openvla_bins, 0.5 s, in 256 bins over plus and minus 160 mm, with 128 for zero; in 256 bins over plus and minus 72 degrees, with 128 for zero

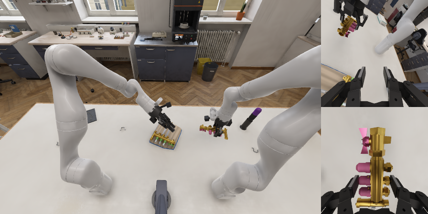R 358 149 799, 1 68 74, 24 -72 65, 69. L 61 111 691, 72 69 6, -14 23 -96, 42. Camera 826, 0 -68 -73

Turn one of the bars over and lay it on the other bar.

98 140 93 127 93 91 177 180 169 143 66 115 114 126
